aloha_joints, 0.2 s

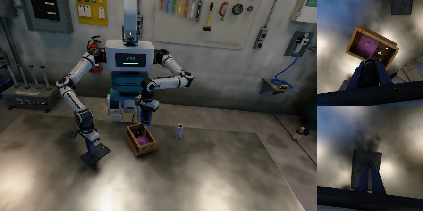R joints 66 32 -72 66 70 -86 -100, 567 -250 30, 0 0 -100, -75 -66 0, 10. L joints 81 20 -78 86 81 -99 27, 489 71 163, 0 0 -100, -61 -79 0, 34. Torso joints 356. Base. Camera 1312 -71 855, -80 20 -56, 19 98 9
[1.419, 0.351, -1.356, 1.504, 1.420, -1.726, 0.465, 0.27, 1.153, 0.562, -1.254, 1.157, 1.213, -1.504, -1.745, 0.08, 0.356, 0.000, 0.000, 0.000]

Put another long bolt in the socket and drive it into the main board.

[1.415, 0.368, -1.352, 1.520, 1.420, -1.721, 0.464, 0.19, 1.153, 0.563, -1.254, 1.159, 1.213, -1.504, -1.744, 0.08, 0.356, 0.000, 0.000, 0.000]
